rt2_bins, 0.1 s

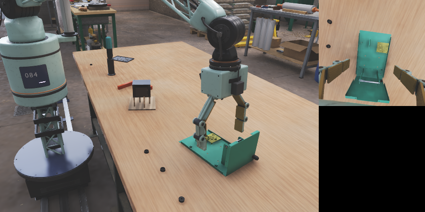R 949 578 63, 10 2 -100, -22 98 0, 165. Base. Camera 1501 128 538, -82 34 -46, 38 92 0

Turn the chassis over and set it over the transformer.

0 128 128 126 129 128 128 28 128 128 128
